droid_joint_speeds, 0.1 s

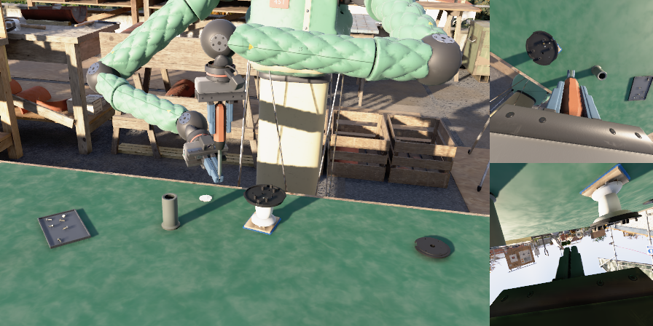R joints 25 49 -57 119 -2 -28 -127, 708 -114 126, 77 55 -33, -58 81 1, 2. L joints 76 18 -82 99 76 -95 106, 720 -106 265, 0 0 -100, 45 -90 0, 29. Torso joints 775. Base. Camera 1753 144 668, -89 -16 -42, -19 98 3

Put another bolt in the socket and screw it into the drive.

[0.00, 0.00, 0.00, 0.00, 0.00, 0.00, 0.00, 1.00, 0.02, -0.01, -0.03, -0.03, 0.01, 0.05, -0.58, 1.00, 0.000, 0.000, 0.000, 0.00]
